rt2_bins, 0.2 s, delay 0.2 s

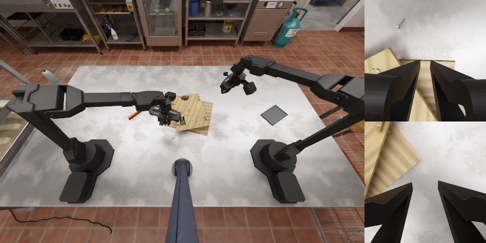R 400 -242 901, 13 11 -99, 64 -77 0, 30. L 227 81 839, 1 -3 -100, 30 95 -3, 12. Head 0 60. Camera -93 0 1412, 50 0 -87, 0 -100 0

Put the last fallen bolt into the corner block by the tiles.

0 128 128 128 128 128 128 139 119 125 125 129 128 100 210 128 128
